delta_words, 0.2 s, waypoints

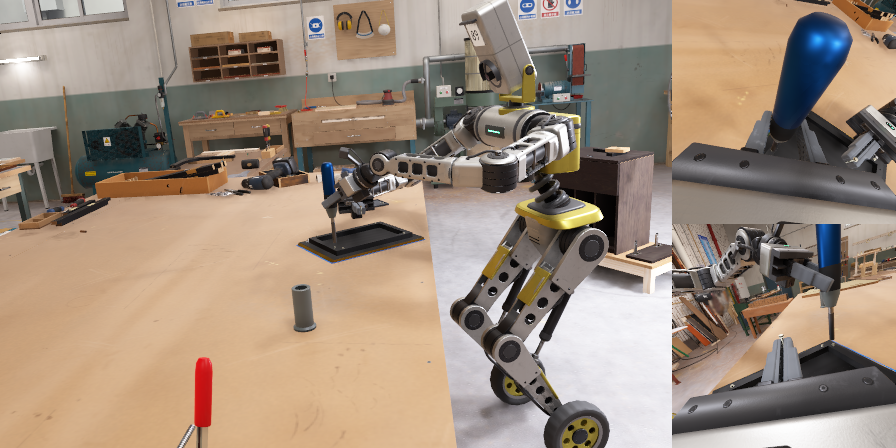R 38 421 1701, 13 0 -99, -99 0 -13, 2. L -44 363 1590, -70 54 46, 55 0 84, 34. Base. Camera 521, -2 26 97, 100 8 0

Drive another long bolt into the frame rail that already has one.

R right 0 tipaway 0 open 2 L right 5 up 21 away 5 ccw 1 close 10 B500500500
